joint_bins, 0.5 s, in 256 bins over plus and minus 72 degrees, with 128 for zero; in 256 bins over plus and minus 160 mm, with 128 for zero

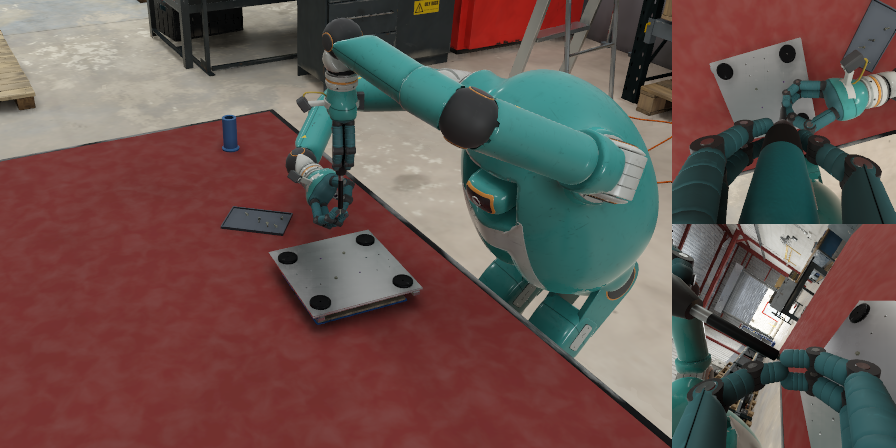R joints 48 77 -36 117 -8 37 -140, 438 -96 148, 9 100 0, 56 -5 -83, 0, tips 0 -5 128, 12 5 130, -12 4 130. L joints 142 28 -76 76 -66 98 -29, 444 -101 269, -1 0 -100, -36 -93 0, 22, tips 0 20 145, 12 -19 146, -12 -20 146. Torso joints 367. Base. Camera 1090 1040 913, -42 -75 -52, -88 48 2

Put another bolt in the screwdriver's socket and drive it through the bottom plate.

128 128 128 128 128 128 128 0 128 128 128 128 128 128 128 128 128 136 130 115 129 139 119 230 14 128 128 128 128 128 128 128 128 128 127 128 128 128
